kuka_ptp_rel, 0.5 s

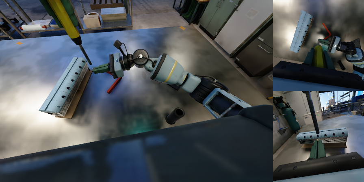R joints 88 18 -62 89 -68 38 -55, 534 120 895, 0 99 -16, 100 0 0, 2. L joints 150 24 -90 77 113 -106 56, 544 133 1084, -1 -1 -100, 0 -100 1, 30. Torso joints 318. Base. Camera 209 -12 1203, 51 -9 -85, -17 -99 0

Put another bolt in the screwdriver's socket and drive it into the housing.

R: GRIP(0.0)
L: PTP_REL {A1 -1.25, A2 1.36, A3 0.01, A4 3.67, A5 -0.51, A6 1.56, A7 1.91}
L: GRIP(0.3)
